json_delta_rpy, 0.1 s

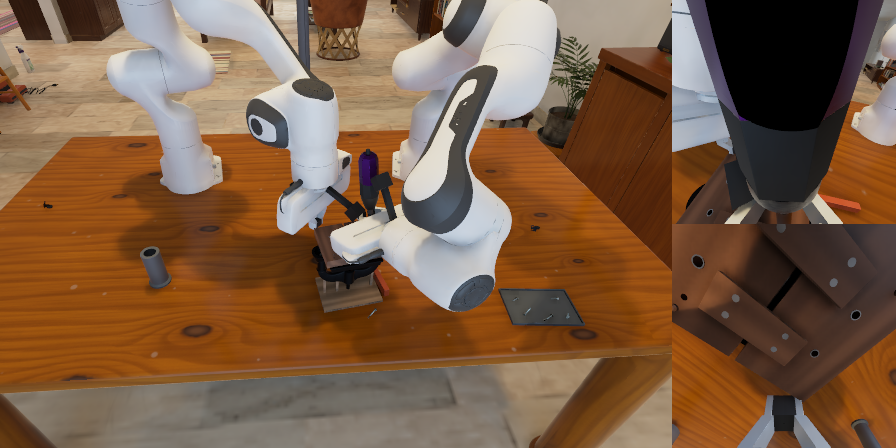R 471 13 154, 0 0 -100, 79 -61 0, 0. L 521 112 208, -91 -38 -18, -40 91 9, 10. Camera 1118 3 669, -78 6 -63, 7 100 1

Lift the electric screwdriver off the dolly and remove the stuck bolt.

{"left": {"grip": 0.09}}
